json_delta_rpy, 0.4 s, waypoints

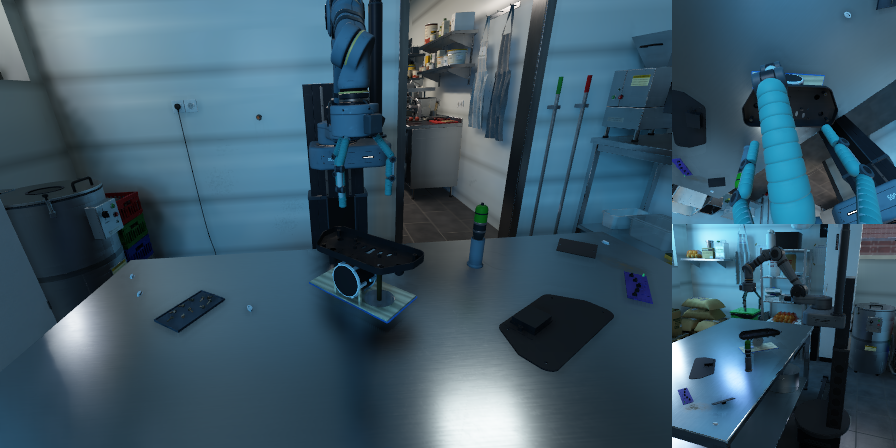R 591 18 294, 0 0 -100, 0 -100 0, 128. Base. Camera 1291 -54 512, -93 3 -37, 5 100 -5

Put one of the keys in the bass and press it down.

{"arm": {"position": {"x": 0.1, "y": 0.4, "z": -0.1}, "rotation": {"roll": -0.1, "pitch": 0.0, "yaw": 0.0}}, "base": {"forward": -2.0, "left": -95.2, "turn_left": 0.0}}
